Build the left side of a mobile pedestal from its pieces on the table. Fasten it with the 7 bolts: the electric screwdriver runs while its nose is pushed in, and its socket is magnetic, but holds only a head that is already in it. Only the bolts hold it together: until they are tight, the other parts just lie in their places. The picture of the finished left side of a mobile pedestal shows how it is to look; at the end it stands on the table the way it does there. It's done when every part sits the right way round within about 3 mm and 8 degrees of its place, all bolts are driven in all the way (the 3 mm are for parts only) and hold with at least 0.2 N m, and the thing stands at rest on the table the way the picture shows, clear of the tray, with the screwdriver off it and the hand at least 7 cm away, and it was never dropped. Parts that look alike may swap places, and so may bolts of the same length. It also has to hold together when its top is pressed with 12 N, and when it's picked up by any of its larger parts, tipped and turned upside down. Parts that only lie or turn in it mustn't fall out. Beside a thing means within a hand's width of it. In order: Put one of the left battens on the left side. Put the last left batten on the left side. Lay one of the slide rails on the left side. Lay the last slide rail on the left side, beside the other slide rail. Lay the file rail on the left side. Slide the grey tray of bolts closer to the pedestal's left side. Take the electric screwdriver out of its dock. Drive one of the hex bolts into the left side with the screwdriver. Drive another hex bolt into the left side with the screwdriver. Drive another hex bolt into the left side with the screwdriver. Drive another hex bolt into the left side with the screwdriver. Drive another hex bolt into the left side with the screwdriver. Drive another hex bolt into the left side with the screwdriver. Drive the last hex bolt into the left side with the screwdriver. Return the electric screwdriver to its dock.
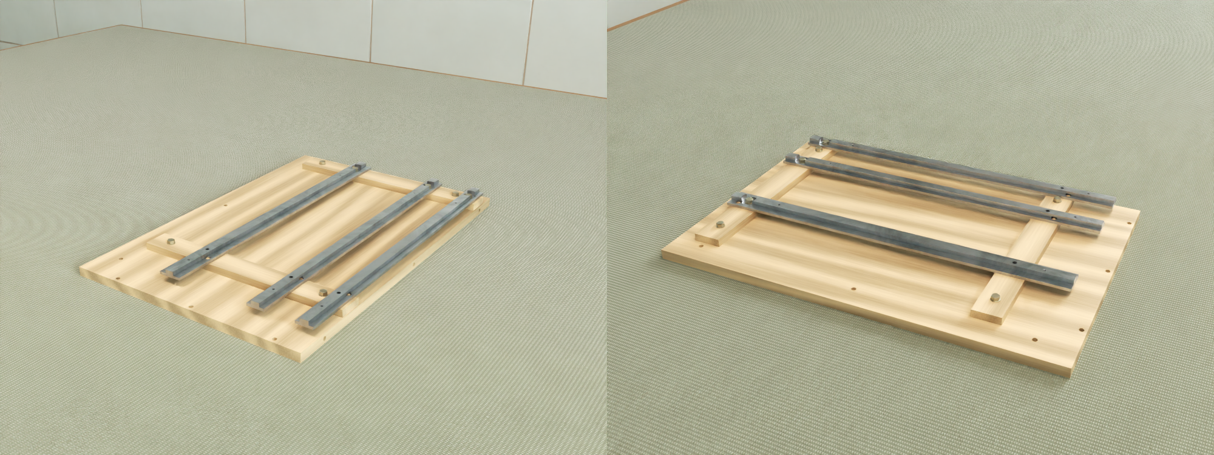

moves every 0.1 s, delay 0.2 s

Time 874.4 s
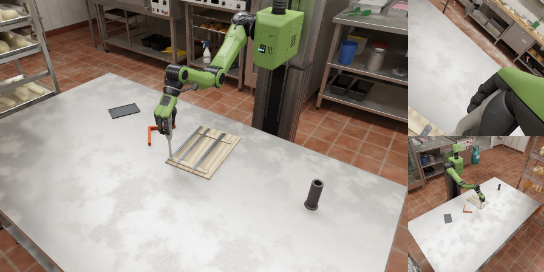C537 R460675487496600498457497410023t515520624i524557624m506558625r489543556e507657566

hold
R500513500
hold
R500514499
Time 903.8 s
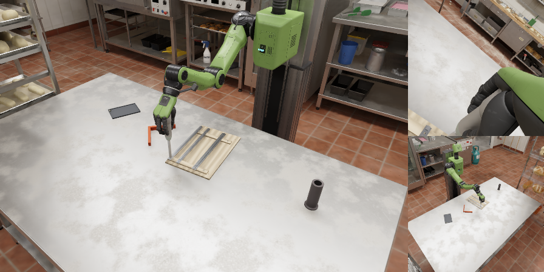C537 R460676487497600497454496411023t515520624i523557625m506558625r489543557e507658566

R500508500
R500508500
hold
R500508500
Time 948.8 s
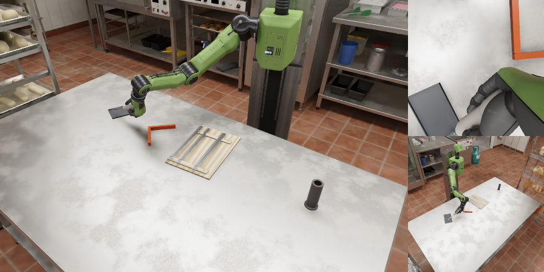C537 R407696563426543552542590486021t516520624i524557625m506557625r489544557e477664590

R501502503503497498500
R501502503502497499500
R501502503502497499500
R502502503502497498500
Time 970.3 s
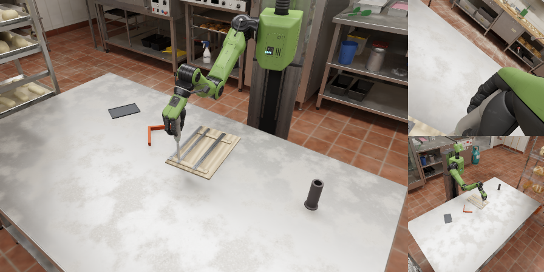C537 R469674482497600500444498417022t516520624i524557625m506558625r489544557e506666558

hold
R499498501499500500500
hold
R500499501500500500500
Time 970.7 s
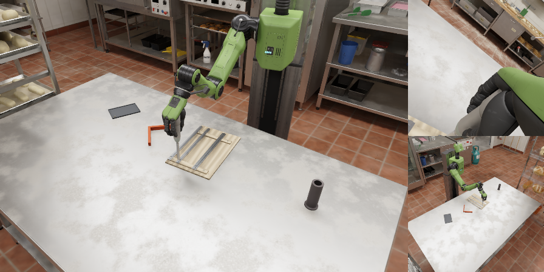C537 R468674482496600500444498417022t516520624i524557625m506557625r489544557e505667559

R500499500500500500500
hold
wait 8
R500500500
R500502500
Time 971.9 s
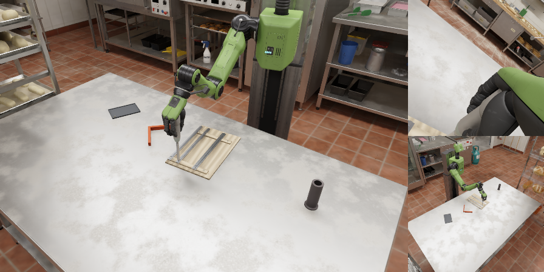C537 R468674482496600500444498417022t516520624i524557625m506557625r489544557e505667559

R500502501
R500502501
R500502501
R500503500
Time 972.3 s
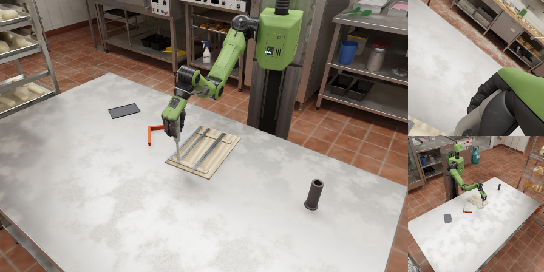C537 R468675482496600500444498417022t516520624i524557625m506557625r489544557e506667559

hold
R500503500
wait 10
Rt499518496i498493498m500493497
R500504500t499515497i498494498m500495498
R500505500t499513497i498495498m500496498
R500506501t499512498i499496499
R500506501t499511498i499497499m500497499
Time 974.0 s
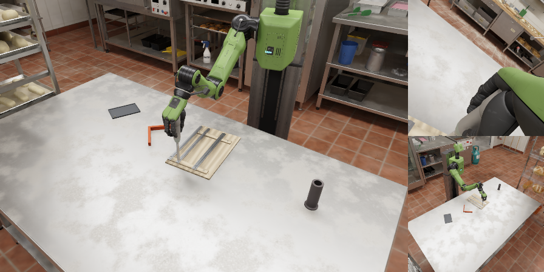C537 R468675482496600500444497417022t516520624i523557625m507557625r489544557e506667559

R500507500t498510499
R500508500t498509499
R500509500i500497499
R499509500t499509499i500498499m499498499
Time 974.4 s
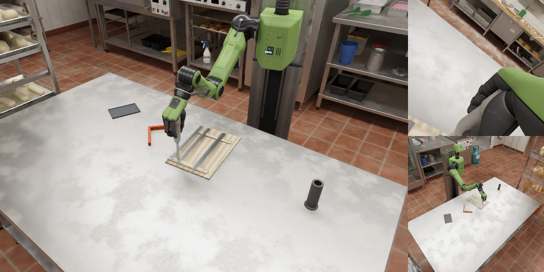C537 R468675482496600499444497417023t515519624i523557625m507558625r489544556e506668560

R499509501
Rr501499500
Rm500498499
hold
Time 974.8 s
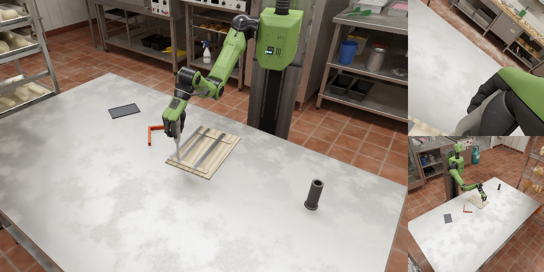C537 R468676482496600499444497417023t515519624i523557625m506558625r489544556e506668560

Rt499508498
hold
hold
R500508501t499508499
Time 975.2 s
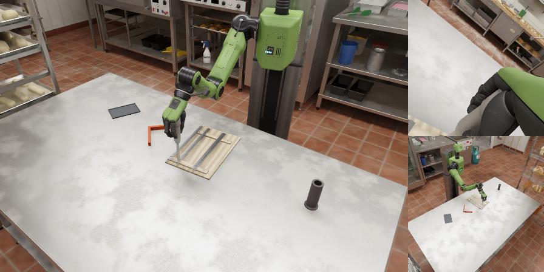C537 R468676482496600499444497417023t515519624i523557625m506558625r489544556e506668560

hold
R500508500r500499501
R500508500
hold
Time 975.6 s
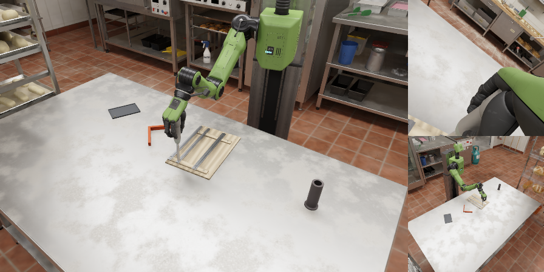C537 R469676482496600499444497417023t515519624i523557625m506558625r489544556e506668560

hold
hold
hold
R499508501
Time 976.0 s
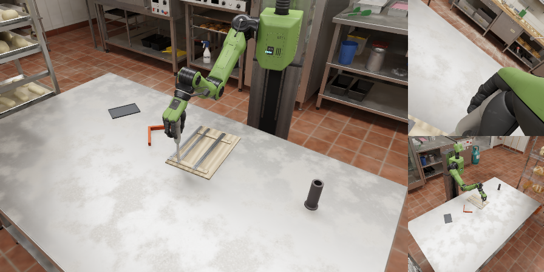C537 R469676482496600499444497417023t515519624i523557625m506558625r489543557e506668560

hold
hold
R500508500
hold
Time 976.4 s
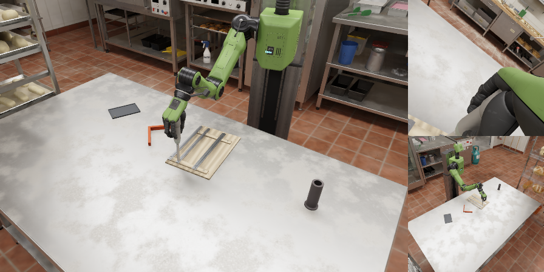C537 R468676482496600499444497417023t515519624i523557625m506558625r489543557e506668560

hold
R500508500
hold
R500509500
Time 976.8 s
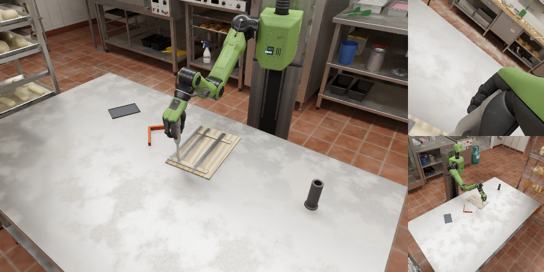C537 R469677482496600499444497417023t515519624i523557625m506558625r489543557e506668560

hold
hold
hold
R500509500
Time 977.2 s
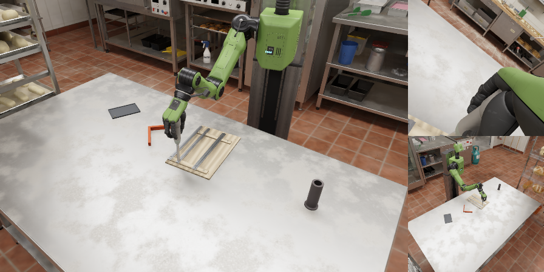C537 R469677482496600499444497417023t515519624i523557625m506558625r489543557e506668560

hold
hold
hold
R499509501t502508499
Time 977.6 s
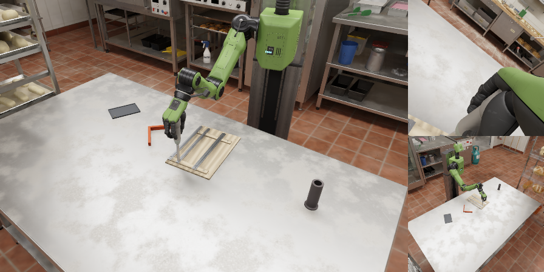C537 R469677482496600499444497417023t515519624i523557625m506558625r489544557e506669560

Rt505509500
hold
Rt506509500
hold
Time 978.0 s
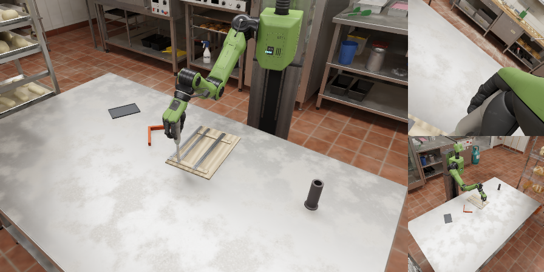C537 R468677482495600499445497417024t512518624i523557625m506558625r489544558e506669560

Rt504509499
R501509499
hold
Rt504509499
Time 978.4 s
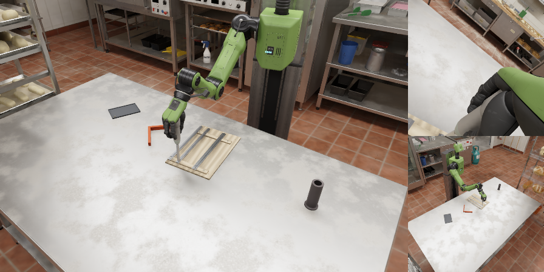C537 R468677482495600499444497417024t514518624i523557625m506557625r489543558e506669560

hold
R502510499
hold
hold
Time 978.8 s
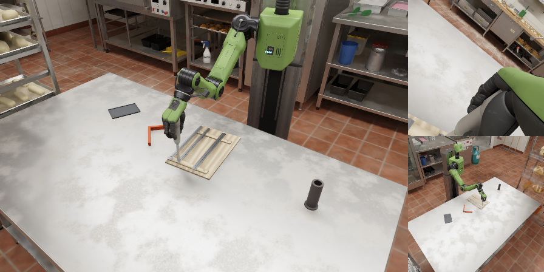C537 R468677482495600499444497417024t514518624i523557625m506557625r489543558e506669560

Rt505509499
hold
hold
hold
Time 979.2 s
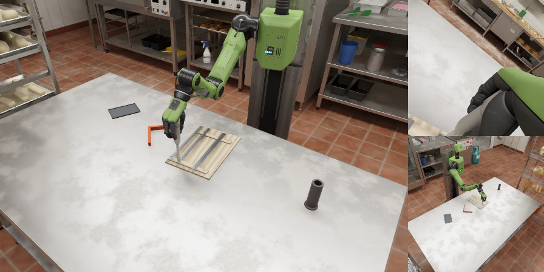C537 R468677482495600499444497417024t514518624i523557625m506557625r489543558e506669560

hold
hold
Rt503509499
hold
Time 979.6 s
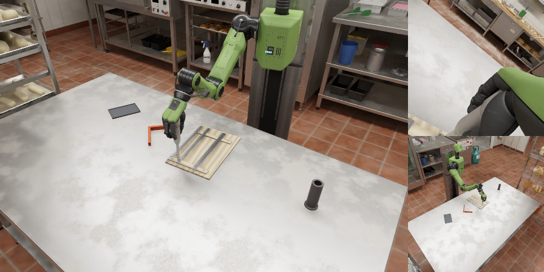C537 R468677482495600499444497417024t516518624i523557625m506557625r489543558e506669560

R502510499
hold
hold
hold
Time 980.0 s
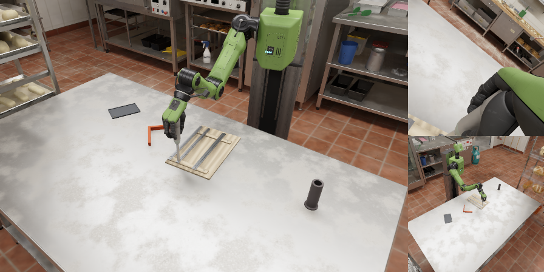C537 R468677482495600499444497417024t516518624i523557625m506557625r489543558e506669560

hold
Rt501509499
hold
Rt502513498i499496499m500497499
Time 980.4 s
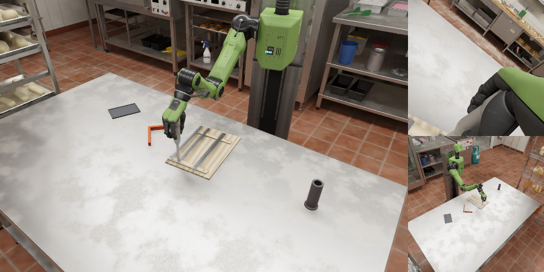C537 R468677482495600499444497417024t516518624i523557625m506557625r489543558e506669560

Rt502520496i499493498m500494498
Rt502522495i499492497m500493497r501500499
R502508499
R502505499i498492497r501500498
